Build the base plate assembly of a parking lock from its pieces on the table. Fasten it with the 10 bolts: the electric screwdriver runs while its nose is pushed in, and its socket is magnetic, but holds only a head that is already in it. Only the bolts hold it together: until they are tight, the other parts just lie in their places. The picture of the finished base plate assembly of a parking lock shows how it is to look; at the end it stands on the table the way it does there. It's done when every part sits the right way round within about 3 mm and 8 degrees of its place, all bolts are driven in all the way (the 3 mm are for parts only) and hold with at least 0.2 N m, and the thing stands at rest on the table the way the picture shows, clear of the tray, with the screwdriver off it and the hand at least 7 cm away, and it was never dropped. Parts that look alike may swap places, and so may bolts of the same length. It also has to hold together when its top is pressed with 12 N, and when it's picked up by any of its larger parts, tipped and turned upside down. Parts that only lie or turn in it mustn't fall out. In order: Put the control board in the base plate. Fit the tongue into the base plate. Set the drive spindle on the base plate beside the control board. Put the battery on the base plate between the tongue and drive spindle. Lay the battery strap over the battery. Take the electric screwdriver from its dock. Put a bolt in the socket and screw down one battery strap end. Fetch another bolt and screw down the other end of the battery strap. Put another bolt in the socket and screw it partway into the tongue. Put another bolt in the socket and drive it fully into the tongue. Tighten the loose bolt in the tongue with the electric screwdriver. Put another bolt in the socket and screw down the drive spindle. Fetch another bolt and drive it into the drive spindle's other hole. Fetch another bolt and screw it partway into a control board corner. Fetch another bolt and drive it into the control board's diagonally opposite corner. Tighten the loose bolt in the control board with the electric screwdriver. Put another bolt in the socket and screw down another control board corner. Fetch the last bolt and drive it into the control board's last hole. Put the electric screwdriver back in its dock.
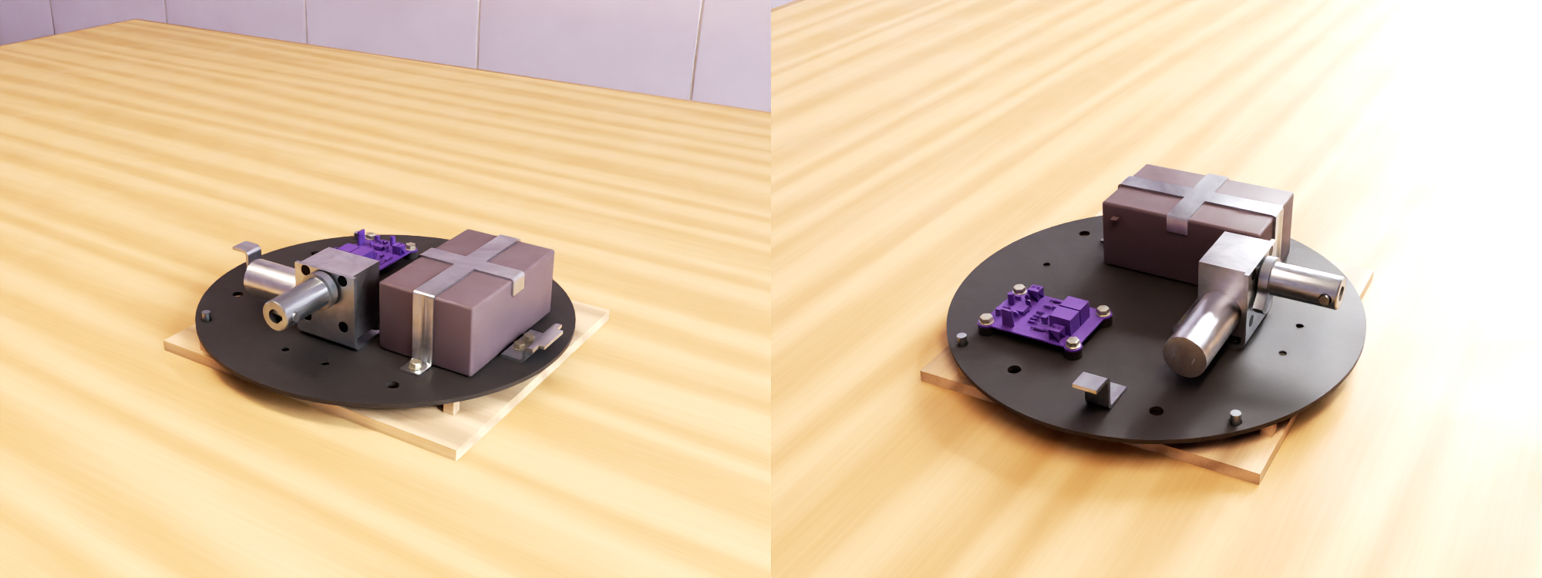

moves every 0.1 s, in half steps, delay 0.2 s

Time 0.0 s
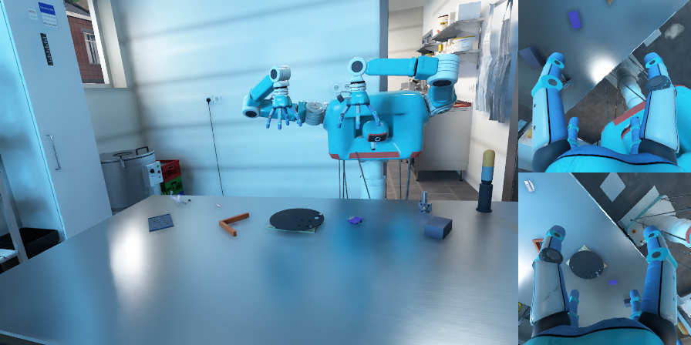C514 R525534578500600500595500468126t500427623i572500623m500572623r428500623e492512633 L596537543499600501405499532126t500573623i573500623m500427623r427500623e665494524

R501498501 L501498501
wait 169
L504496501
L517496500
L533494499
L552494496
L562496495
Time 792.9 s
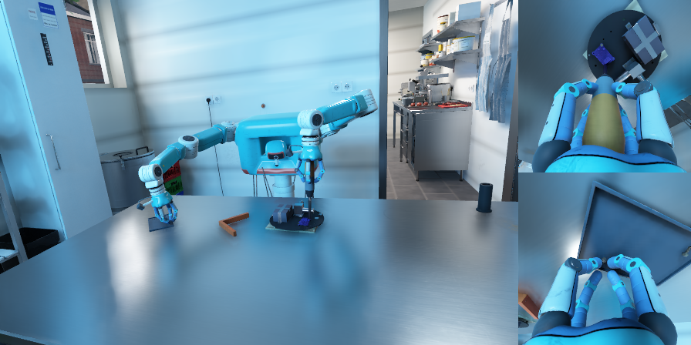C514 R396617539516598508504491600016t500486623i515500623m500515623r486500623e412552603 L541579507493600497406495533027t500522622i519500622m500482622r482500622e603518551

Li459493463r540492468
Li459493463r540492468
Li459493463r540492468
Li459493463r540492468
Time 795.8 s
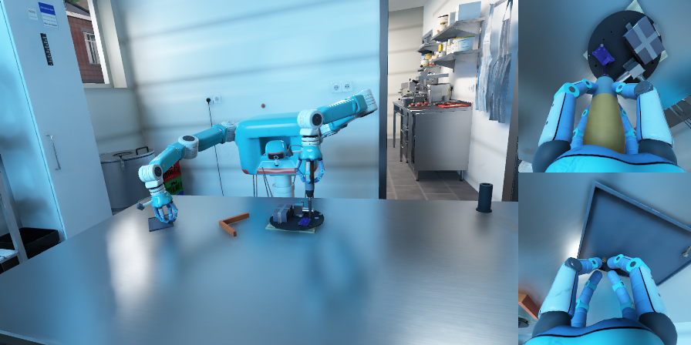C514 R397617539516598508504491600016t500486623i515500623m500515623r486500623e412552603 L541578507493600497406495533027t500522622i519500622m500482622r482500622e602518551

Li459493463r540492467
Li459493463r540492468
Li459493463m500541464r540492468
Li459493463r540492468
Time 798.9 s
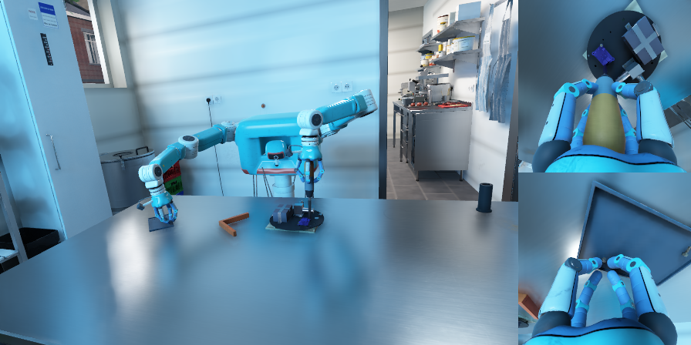C514 R397617539516598508504491600016t500486623i515500623m500515623r486500623e412552603 L540579507493600497406495533027t500522622i519500622m500482622r482500622e602518551

Li459493463r540492468
Li459493463r540492468
Li459493463r540492468
Li459493463r540492468
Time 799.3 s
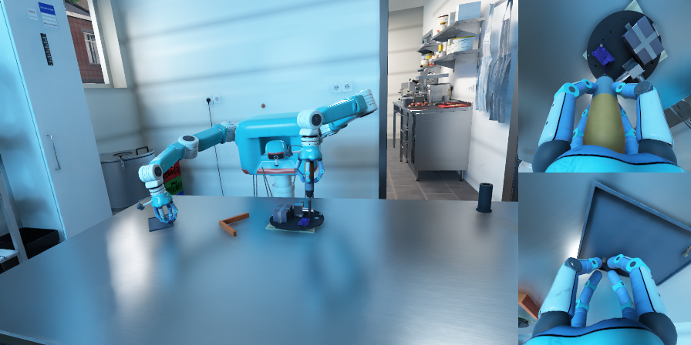C514 R397617539516598508504491600015t500486623i515500623m500515623r486500623e412552603 L540579507493600497406495533027t500522622i519500622m500482622r482500622e602518551

Li459493463r540492468
Rm500501500 Li459493463r540492468
Li458493463r540492468
Li458493463r540492468
Rm500501501 Li459493463r540492468
Li459493463r540492468
Rt500505500i496500500m500496500r505500500 L500498500i459493463r540492468
R501502501 L500502500i459493463r540492468
R501504499t500505500i495500500m500495500r505500500 L500504500i459493463r540492468
R500504497t500505500i495500500m500495500r500500499 L500508500i459493463r540492468
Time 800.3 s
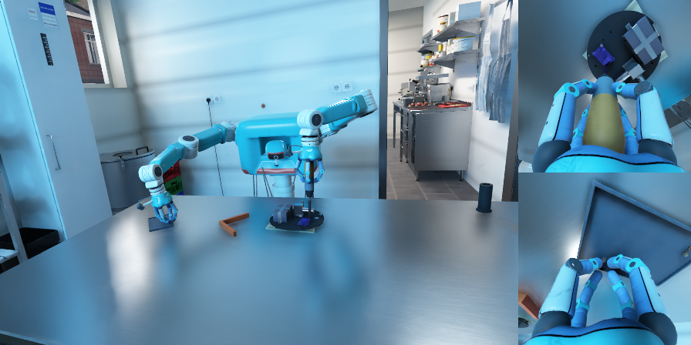C514 R397617539516598508504492600009t500490623i512500623m500512623r488500624e412552603 L540579507493600497406495533027t500522622i519500622m500482622r482500622e602518551

Rt500505500i495500500r500500499 L500508500i459493463r540492468
R499504499t500505500i495500500m500496501 Li459493463r540492468
Rt500504500i495500500m500496501 Li459493463r540492468
Ri495500500m500495500 Li459493463r540492468
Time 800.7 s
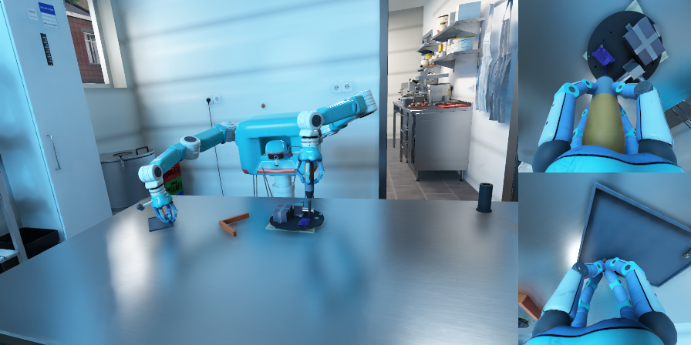C514 R396618539516598508504492600000t500495623i508500623m500508623r486500624e414553601 L540579507493600496406495533027t500522622i519500622m500482622r482500622e602518551

R500502500t500503498i495500497m500494497r507500497 L501506501i459493463r540492468
R500498500t500508494i488500492m500487491r515500492 Li459493463r540492468
R500494500t500513491i482500486m500480485r522500487 Li459493463r540492468
R499486501i481500486 Li458493463r540492468
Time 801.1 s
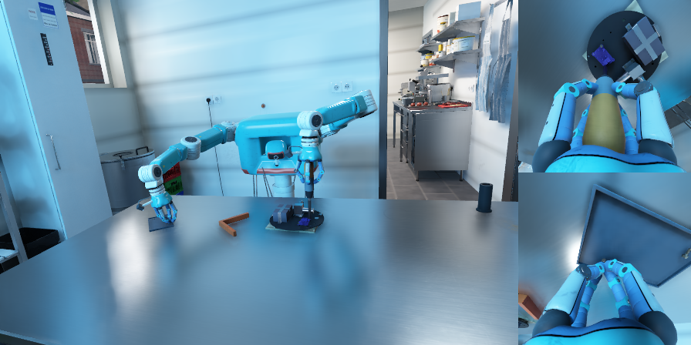C514 R396618539516598508504491600000t500496623i506500623m500507624r486500624e415553601 L540580507493600496406495533027t500522622i519500622m500482622r482500622e602518551

R496476501i481500487 Li459493463r540492468
R499472501 Li459493463r540492468
R500476500 Li459493463r540492468
R500486500 Li458493463r540492468
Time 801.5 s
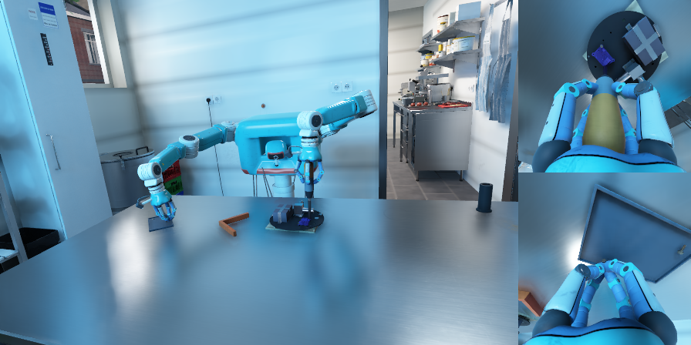C514 R396614539516598508504492600000t500496623i506500623m500506623r492500621e412550602 L540580507493600496406495533027t500522622i519500622m500482622r482500622e602518551

R501494501 Li459493463r540492468
Li459493463r540492468
Li459493463r540492468
Li458493463r540492468
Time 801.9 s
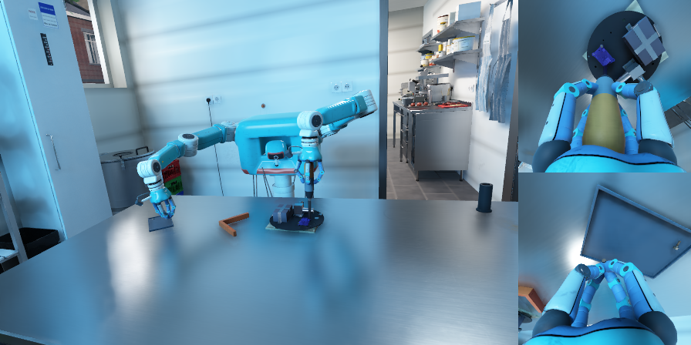C514 R396612539516598508504492600000t500496623i506500623m500506623r492500621e412549603 L540580507493600496406495533027t500522622i519500622m500482622r482500622e602518551

Li458493463r540492468
Li458493463r540492468
Li459493463r540492468
Li459493463r540492468
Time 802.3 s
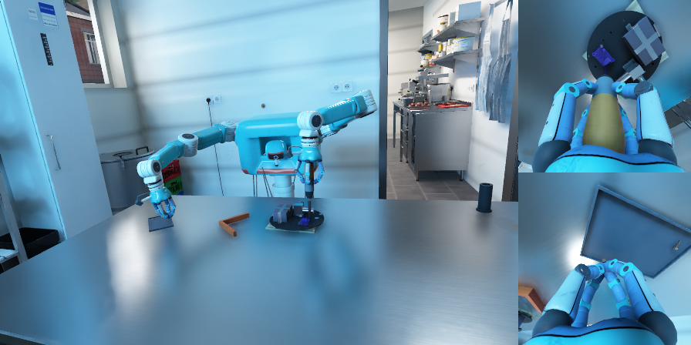C514 R396612539516598508504492600000t500496623i506500623m500506623r492500621e412549603 L540580507493600496406495533027t500522622i519500622m500482622r482500622e602518551

Li459493463r540492468
Li458493463r540492468
Li458493463r540492468
Li458493463r540492468
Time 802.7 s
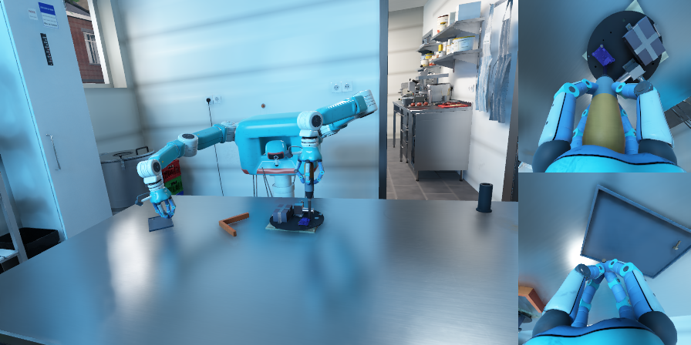C514 R396613539516598508504492600000t500496623i506500623m500506623r492500621e412549603 L540580507493600496406495533027t500522622i519500622m500482622r482500622e602518551

Li459493463r540492468
Li459493462r540492467
Li458493463r540492468
Li458493463r539492468
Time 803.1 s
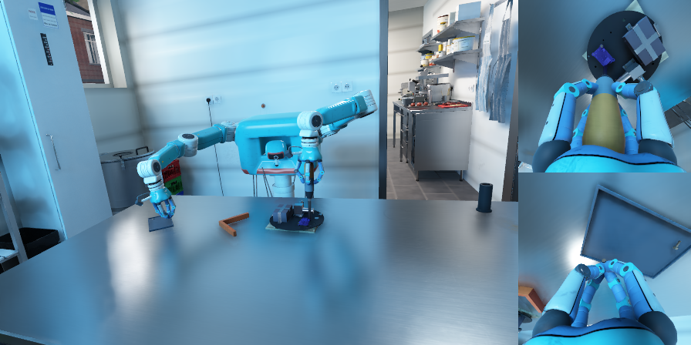C514 R396613539516598508504492600000t500496623i506500623m500506623r492500621e412549603 L540580507493600496406495533027t500522622i519500622m500482622r482500622e602518551

Li458493463r540492468
Li459493463r540492468
Li459493463r540492468
Li458493463r540492468
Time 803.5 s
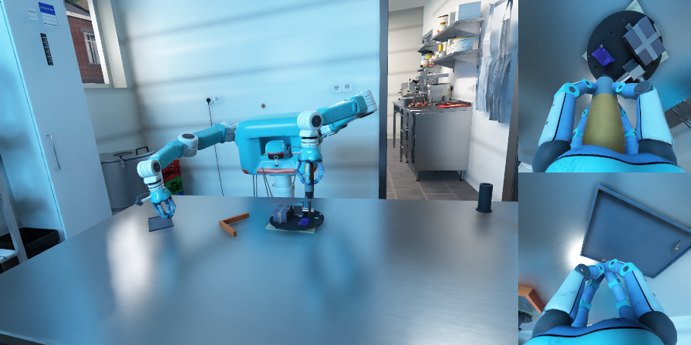C514 R396613539516598508504492600000t500496623i506500623m500506623r492500621e412549603 L540580507493600496406495533027t500522622i519500622m500482622r482500622e602518551

Li458493463r540492468
Li458493463r540492468
Li458493463r540492468
Li458493463r540492468
Li458493463r540492468
Li458493463r540492468
Li458493463r540492468
Li458493463r540492468
Li458493463r540492468
Li458493463r540492468
Li458493463r540492468
Li458493463r540492468
Li458493463r540492468
Li458493463r540492468
Li458493463r540492468
Li458493463r539492468
R503498500500498500500 Li458493463r539492468
R514496503494490500500 Li458493463r540492468
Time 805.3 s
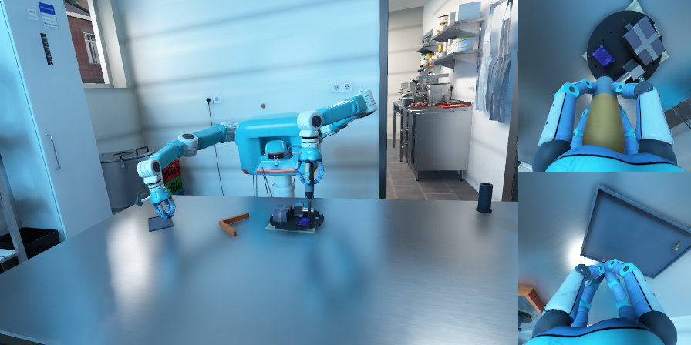C514 R396613539516598508504492600000t500496623i506500623m500506623r492500621e412549603 L540580507493600496406495533027t500522622i519500622m500482622r482500622e602518551

R530494507489480500500 Li459493463r540492468
R545492515483470500500 Li459493463r539492468
R563492516477462497500 Li458493463r539492468
R576490521473452495500 Li458493463r539492468
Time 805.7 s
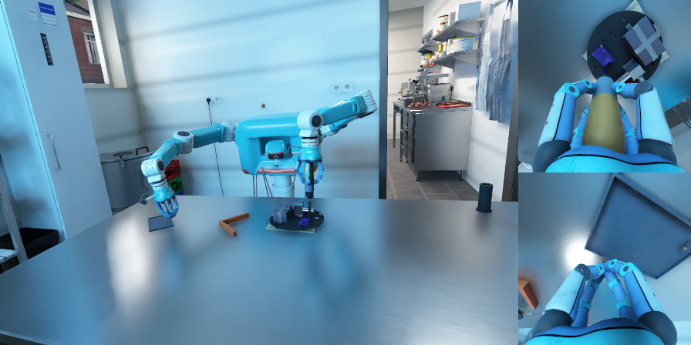C514 R402612540515599502490499599000t500496623i506500623m500506623r492500621e402544610 L540580507493600497406495533027t500522622i519500622m500482622r482500622e602518551

R587490526470444495500 L501504501i458493463r540492468
R596490529469440494500e468482539 Li459493463r540492468
R599492529468438495500 Li458493463r539492468
R597494528466438494500 Li458493463r539492468
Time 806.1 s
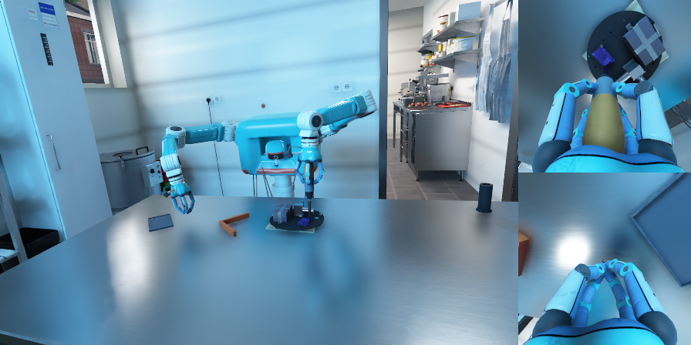C514 R423610546521597486447524581000t500496623i506500623m500506623r492500621e393539620 L540580507493600497406495533027t500522622i519500622m500482622r482500622e602518551

R597494528466438494500 L503506503i458493463r539492468
R594492525468438495500 Li459493463r539492468
R593494524468440495500 Li459493463r539492468
R595494522468440495500 L501504501i458493463r539492468
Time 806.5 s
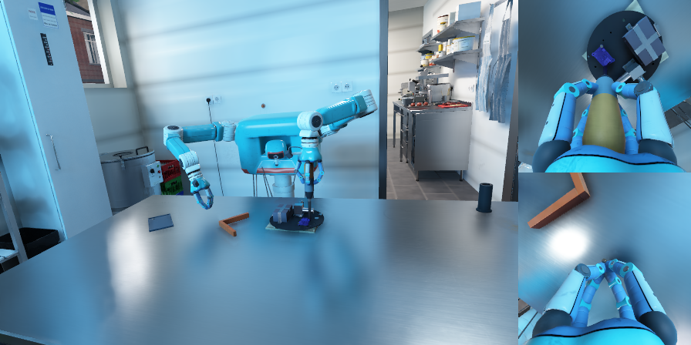C514 R445609551534591475419542540000t500497623i506500623m500506623r492500621e390540624 L540580507493600496406495533027t500522622i519500622m500482622r482500622e602518551

R596492524468440495500 Li458493463r539492468
R596490524468438495500e509518486 L501504501i458493463r539492468
R593490524468440495500 Li459493463r539492468e500500500
R589490522469442494500 Li459493463r539492468
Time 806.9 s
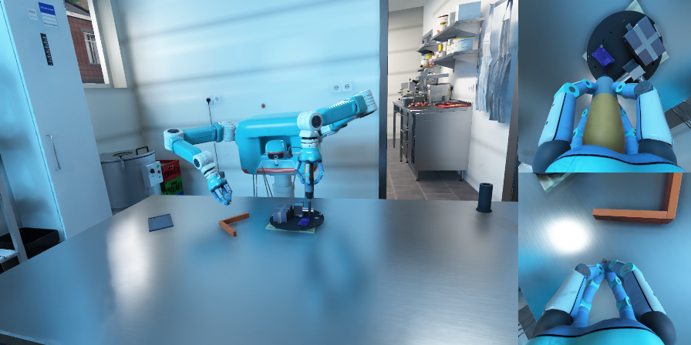C514 R463608556548583472413548495000t500497623i506500623m500506623r492500621e391544622 L540580507493600496406495533027t500522622i519500622m500482622r482500622e602518551

R580490522472448494500 L503504503i459493463r539492468
R563494519477458497500 Li458493463m500539468r539492468
R542492512484472498500 L501504501i458493463m500540466r539492468
R524494507490484498500 L501504501t500473482i458493462m500541463r539492467
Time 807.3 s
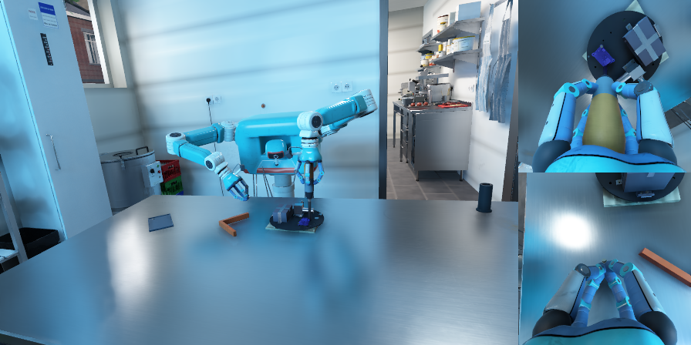C514 R482607561561576477426545450000t500497623i506500622m500506623r492500621e395549618 L540580507493600496405495532027t500522622i519500622m500482622r482500622e602518551

L503504503i458493462r539492468
Li458493463m500539468r539492468
Li458493463r539492468
L503506503i458493462m500539467r539492468
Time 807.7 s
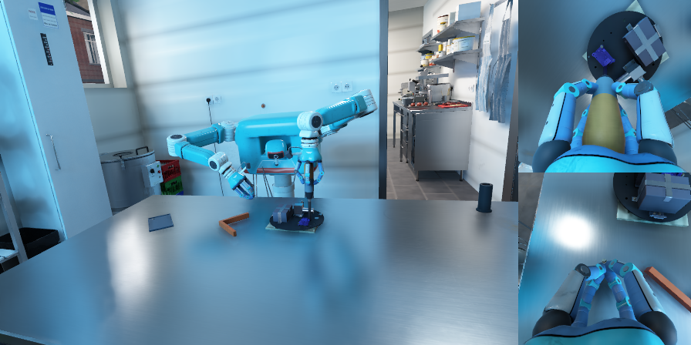C514 R484606562563575478429544445000t500497623i506500622m500506623r492500621e395550617 L540580507493600496406495532027t500522621i519500622m500482622r482500622e602518551

Lt500473483i458493462m500540466r539492468
Li458493462r539492468
Li458493463r539492468
Li458493462m500539467r539492468
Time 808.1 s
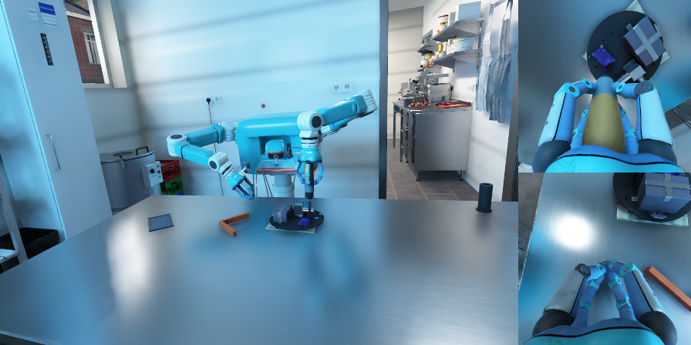C514 R484607562563575478428544446000t500497623i506500622m500506623r492500621e395550617 L540580507493600496406495533027t500522622i519500622m500482622r482500622e602518551

R501496501 Li458493462r539492468
Li458493462r539492468
Li458493462m500540466r539492468
Li458493462r539492468
